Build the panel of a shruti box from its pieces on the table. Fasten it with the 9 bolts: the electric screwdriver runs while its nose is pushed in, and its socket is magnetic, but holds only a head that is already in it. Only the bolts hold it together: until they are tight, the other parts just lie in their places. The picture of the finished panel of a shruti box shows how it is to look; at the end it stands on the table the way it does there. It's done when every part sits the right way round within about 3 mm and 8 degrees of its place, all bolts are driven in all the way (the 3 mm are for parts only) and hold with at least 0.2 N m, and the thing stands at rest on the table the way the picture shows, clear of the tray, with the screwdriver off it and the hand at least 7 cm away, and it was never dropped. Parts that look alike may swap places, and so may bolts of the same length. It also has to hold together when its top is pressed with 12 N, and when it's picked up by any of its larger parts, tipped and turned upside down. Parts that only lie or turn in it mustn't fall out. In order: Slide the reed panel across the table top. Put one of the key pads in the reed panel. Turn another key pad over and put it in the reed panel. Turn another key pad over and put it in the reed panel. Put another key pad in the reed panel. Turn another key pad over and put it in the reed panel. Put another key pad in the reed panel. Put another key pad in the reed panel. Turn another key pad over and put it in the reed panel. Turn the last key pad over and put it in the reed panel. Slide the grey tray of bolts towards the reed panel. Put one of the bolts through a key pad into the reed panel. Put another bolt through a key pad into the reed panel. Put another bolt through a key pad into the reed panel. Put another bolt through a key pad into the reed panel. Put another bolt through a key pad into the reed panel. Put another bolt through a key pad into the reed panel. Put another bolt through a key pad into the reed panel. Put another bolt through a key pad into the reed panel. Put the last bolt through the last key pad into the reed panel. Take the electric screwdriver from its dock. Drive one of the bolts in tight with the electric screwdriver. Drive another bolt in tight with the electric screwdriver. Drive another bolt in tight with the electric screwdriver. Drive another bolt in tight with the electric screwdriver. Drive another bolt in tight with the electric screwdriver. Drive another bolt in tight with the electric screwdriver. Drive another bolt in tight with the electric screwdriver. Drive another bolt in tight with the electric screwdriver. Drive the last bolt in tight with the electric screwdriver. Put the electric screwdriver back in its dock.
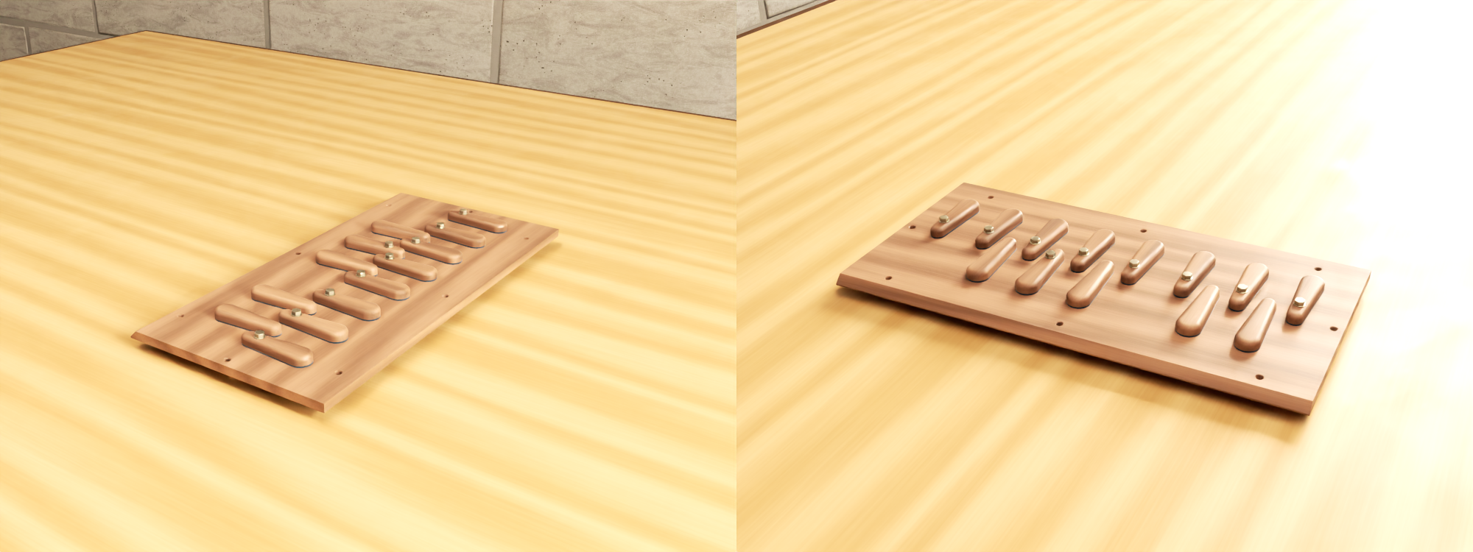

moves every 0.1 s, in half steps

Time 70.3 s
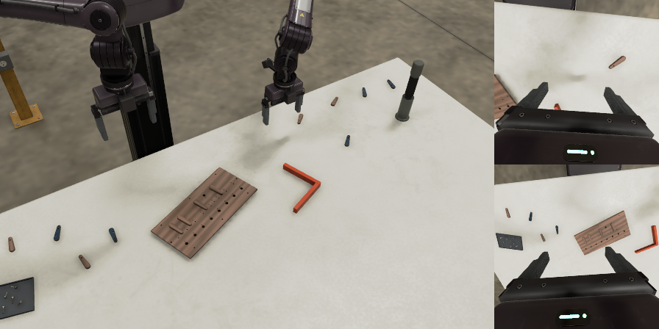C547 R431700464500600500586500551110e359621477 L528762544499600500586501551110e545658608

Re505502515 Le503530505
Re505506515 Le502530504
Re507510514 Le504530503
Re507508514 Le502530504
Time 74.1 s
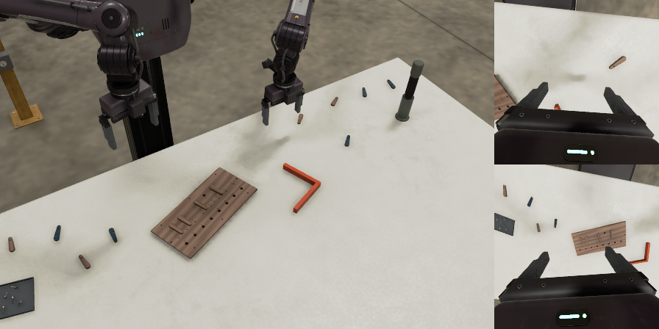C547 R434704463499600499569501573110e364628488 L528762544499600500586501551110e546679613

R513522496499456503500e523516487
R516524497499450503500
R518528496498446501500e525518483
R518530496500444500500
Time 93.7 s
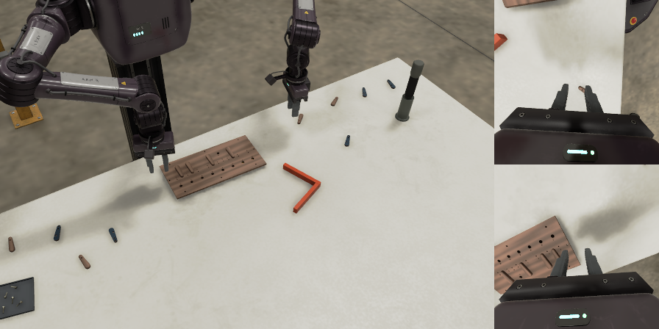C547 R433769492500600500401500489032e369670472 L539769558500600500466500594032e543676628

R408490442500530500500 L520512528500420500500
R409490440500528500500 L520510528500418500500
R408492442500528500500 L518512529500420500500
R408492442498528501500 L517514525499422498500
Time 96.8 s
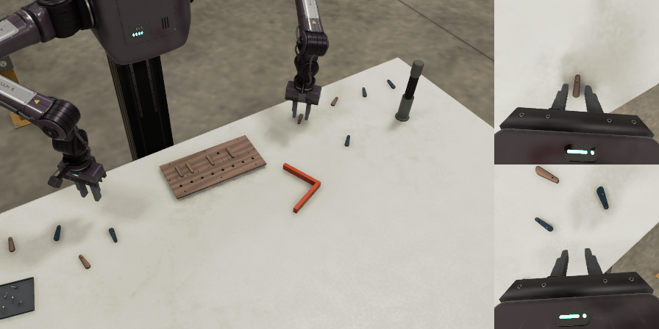C547 R393766465501600500406501533032e328671489 L547784568499600500404500527032e541678632

L498510501
hold
hold
L498498501500500500468
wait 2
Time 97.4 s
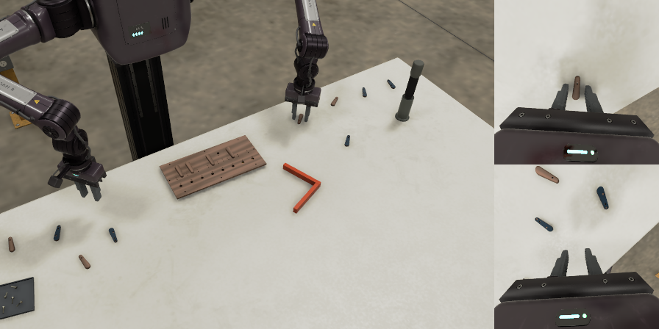C547 R393766465501600500406501533032e328671489 L547786568499600500404499527032e542678631

hold
hold
hold
hold
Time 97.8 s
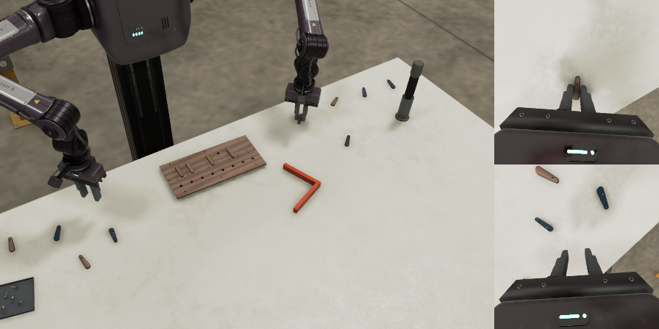C547 R393766465501600500406501533032e328671489 L547786568499600500404499527013e542678631

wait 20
L499494503
L499482503
L496464497499502498500
L487444491500510500500
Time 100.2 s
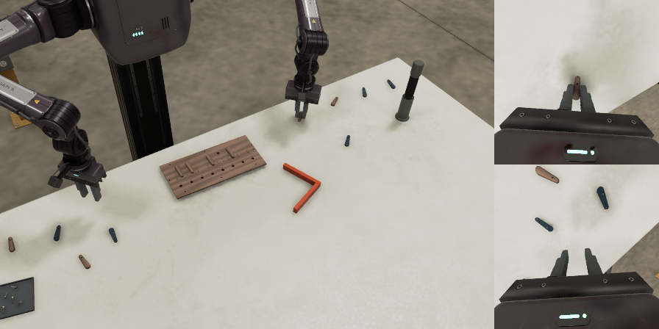C547 R393766465501600500406501533032e328671489 L547782568500600500404500528013e541677633

L475442476500528500500
L459464460500554500500
R498500501 L445486446500576500500
L438496441500584500500
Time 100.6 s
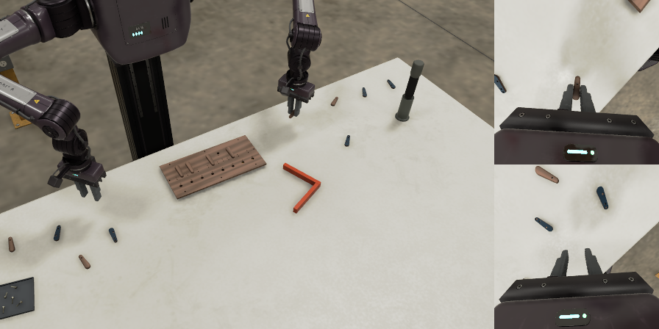C547 R393766465501600500406501533032e328671489 L538773559500600499421500562013e543678628

L437498439500584500500
L436500440500582500500e515514421
L436500442500582500500
L437498439500584500500
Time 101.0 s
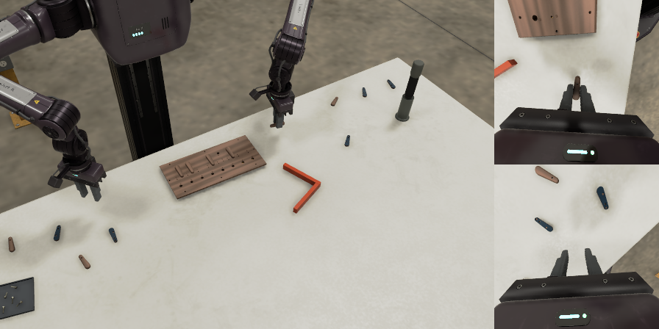C547 R393766465501600500406501533032e327671489 L524773546500600500475500597013e546682612

L436500440500584500500e502500408
L436500440499582498500e499480401
L437498439497582499500
L437498439500582500500e483490406
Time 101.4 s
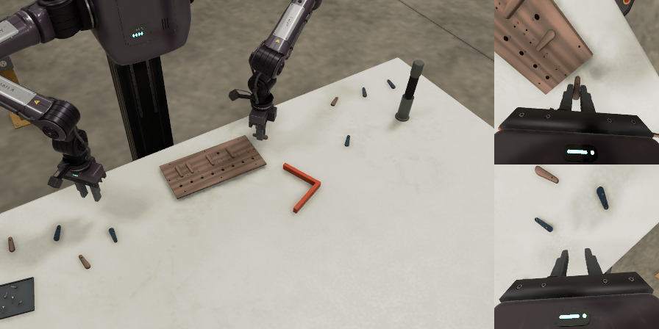C547 R393766465501600500406501533032e327671489 L510774532500600500539500592013e546680591

L439498443500582500500e476478405
L443500446500580500500
L451508455500568500500
L468520471498542501500
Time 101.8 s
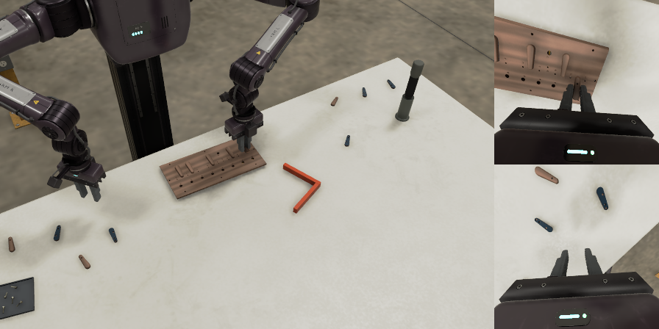C547 R392766465501600500406501533032e328670489 L497775520501600501584499555013e540678573

L484528485498520501500
L494530496
L499524503
L501510502
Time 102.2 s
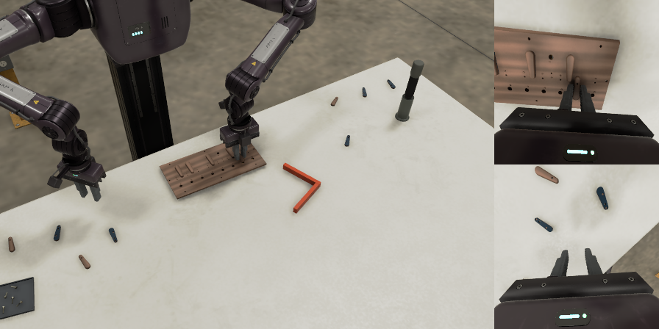C547 R393766465501600500406501533032e328670489 L495780517500600500588500547013e538681569

hold
hold
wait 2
L502500504500502500500
hold
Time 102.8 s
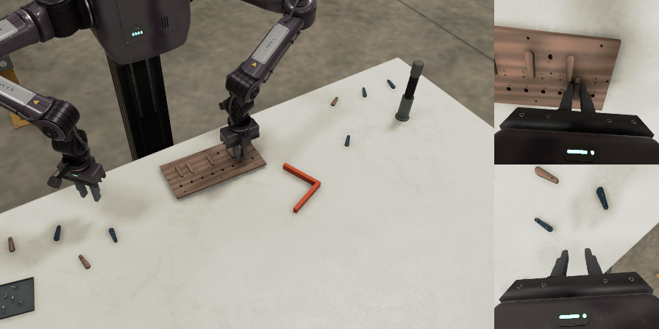C547 R393766465501600500406501533032e327670489 L495781517500600500589500546013e538681569

hold
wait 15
L501500502500498500500
L500500500
L500502500
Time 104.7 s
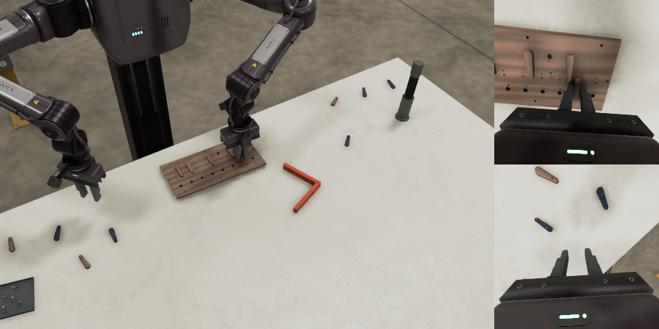C547 R393766465501600500406501533032e327670489 L495781517500600500588500547013e538681569

hold
L500504504
L500504504
L501502502
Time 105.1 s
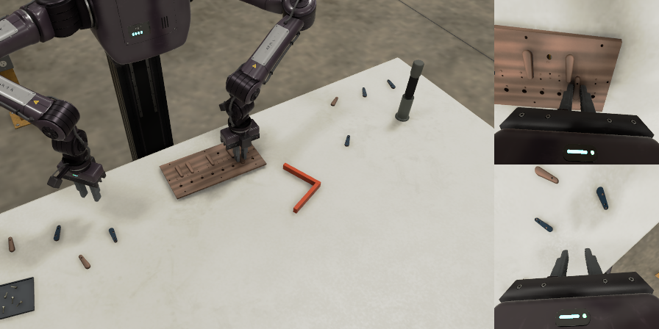C547 R393766465501600500406501533032e327670489 L496782517500600500588500547013e538682569

Le497496495
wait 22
L499498503
hold
L501500502
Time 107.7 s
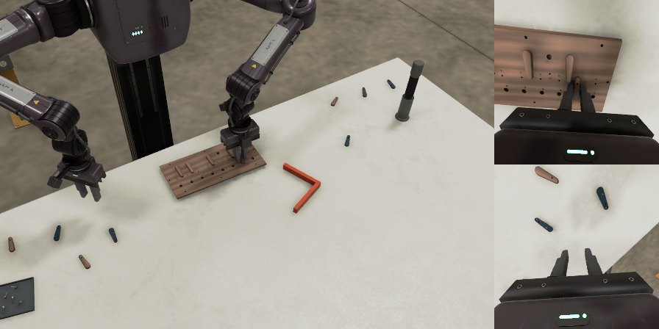C547 R393766465501600500406501533032e328670489 L496782517500600500588500547013e537681569

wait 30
L499500503500498500514
L499500503500498500508
hold
hold
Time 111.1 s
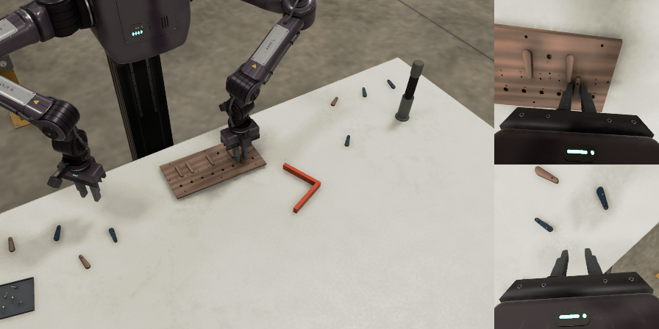C547 R393766465501600500406501533032e328670489 L496782517500600500588500548016e537681569

hold
hold
hold
hold
R504500498498506501540 L501492502
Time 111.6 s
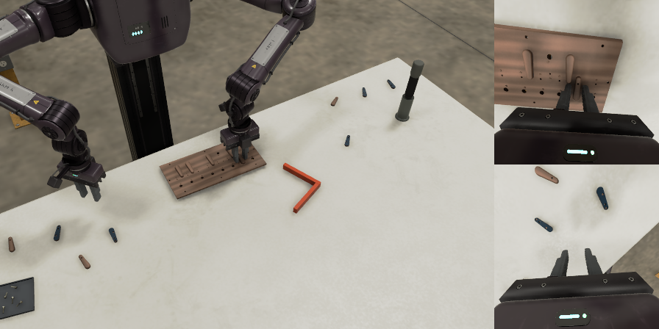C547 R393766465501600500406501533032e328670489 L495782517500600500588500548021e537681569

R511504490498514501500 L501480502
R522508476500530500500 L506464508500496500500
R537514458500552500500 L520448519500488500500
R549518445500568500500 L540448532498474501500
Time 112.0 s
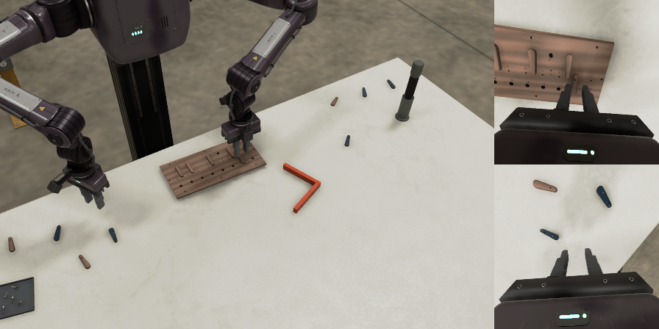C547 R397768459500600500417501555038e334671484 L497775519500600500586500551021e540678572

R554522443500574500500 L559466549501460502500
R547526451500566500500 L572482561501452502500
R531532467500544500500 L575488564500450500500
R515534484498522501500 L572488563500450500500
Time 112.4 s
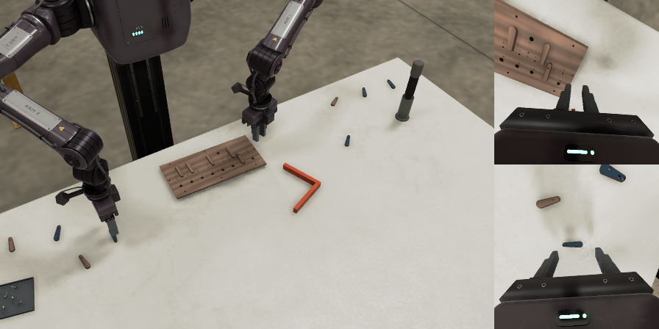C547 R407775448500600501451499587072e347674478 L512770531500600500563500577021e546675591

R505532496498508501500 L572486561500448500500
R500524500 L572486561500450500500
L568488558500454500500
L557490548500462500500
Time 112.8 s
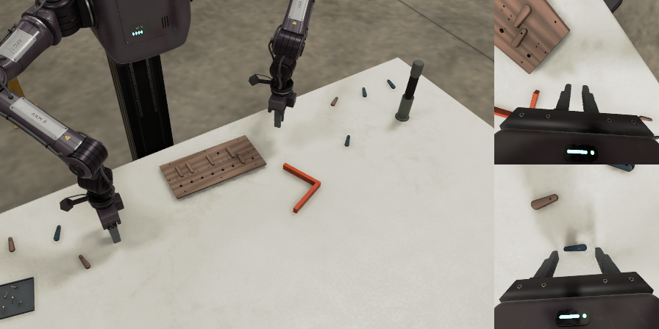C547 R408780447499600500454500589072e349677477 L528767544499600499530501596021e547674611

L538494533502474499500
R498500501 L522496518502484499500
hold
hold
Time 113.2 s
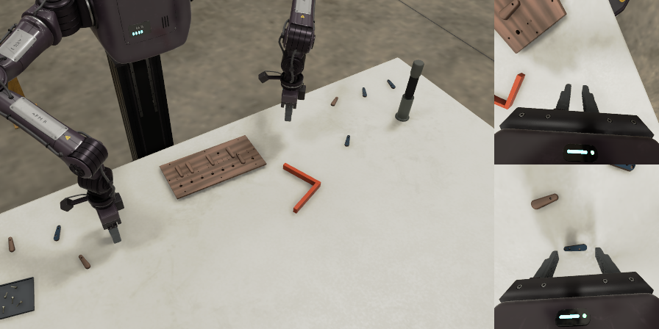C547 R408780447499600500454500589072e349677477 L534766548499600500516500599021e546674617

hold
hold
L499498503
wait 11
R497504499
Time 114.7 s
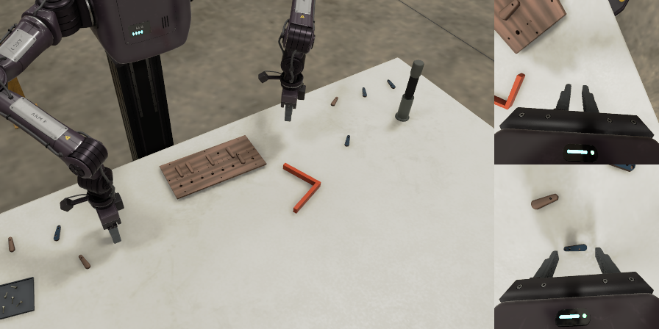C547 R408780447499600500454500589072e349677477 L534766548499600500516500599021e546674617

R496512497
R496516497
R496518497501500497500
R497518499
